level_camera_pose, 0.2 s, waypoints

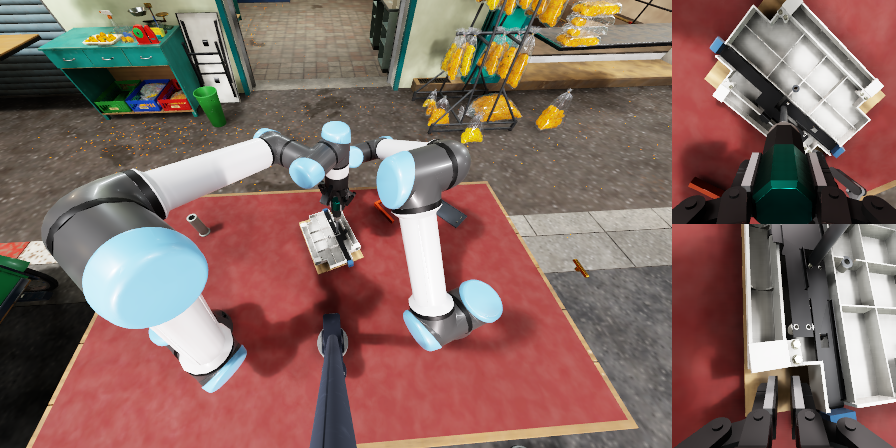R -2 817 639, -8 82 -56, -91 -29 -29, 10. L 3 630 516, 1 100 -2, -90 2 44, 33. Camera 852, 0 83 56, 100 0 0
R499704410492582444409471471010 L501658379501600498410502544033

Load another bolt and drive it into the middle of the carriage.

R499705410492582444409471471010 L501658379501600497410502544000
